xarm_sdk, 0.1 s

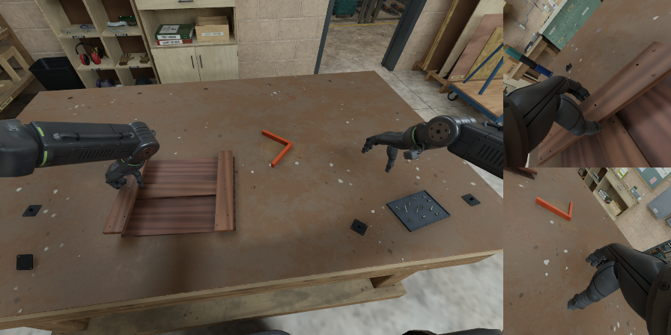R 542 -432 103, 0 0 -100, 94 34 0, 75, tips 12 -5 105, 18 83 106, 3 83 106, -11 84 102, -23 81 89. L 574 297 56, 0 0 -100, -7 -100 0, 44, tips 12 -10 104, 20 -66 105, 5 -66 105, -9 -36 47, -18 -35 42. Base. Camera 131 -10 594, 65 -8 -76, -12 -99 0
right.set_servo_cartesian([542.1, -432.0, 102.8, 179.8, -0.1, 109.9])
right.set_gripper_position(792)
right.move_thumb(12.4, -4.7, 104.5)
right.move_index(17.7, 82.8, 105.7)
right.move_middle(3.0, 83.3, 105.6)
right.move_ring(-10.5, 83.9, 102.4)
right.move_little(-23.0, 81.0, 89.3)
left.set_servo_cartesian([573.8, 296.9, 56.1, 179.8, 0.3, -3.9])
left.set_gripper_position(459)
left.move_thumb(11.9, -10.0, 104.4)
left.move_index(19.6, -66.1, 105.4)
left.move_middle(5.4, -66.3, 104.5)
left.move_ring(-8.9, -36.0, 46.9)
left.move_little(-17.8, -35.0, 42.5)
base.move(0.0, 0.0, 0.0)

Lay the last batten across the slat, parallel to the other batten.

right.set_servo_cartesian([542.2, -432.3, 102.7, 179.8, -0.1, 109.9])
right.set_gripper_position(794)
right.move_thumb(12.5, -5.3, 104.4)
right.move_index(17.7, 83.7, 105.8)
right.move_middle(3.1, 83.5, 105.6)
right.move_ring(-10.4, 84.7, 102.3)
right.move_little(-23.5, 83.1, 88.5)
left.set_servo_cartesian([574.2, 274.1, 43.5, 179.4, 0.7, -4.0])
left.set_gripper_position(304)
left.move_thumb(14.2, -43.0, 95.5)
left.move_index(18.3, -49.5, 101.5)
left.move_middle(4.5, -49.8, 99.1)
left.move_ring(-8.6, -35.9, 47.0)
left.move_little(-17.3, -34.5, 42.8)
base.move(0.0, 0.1, 0.0)
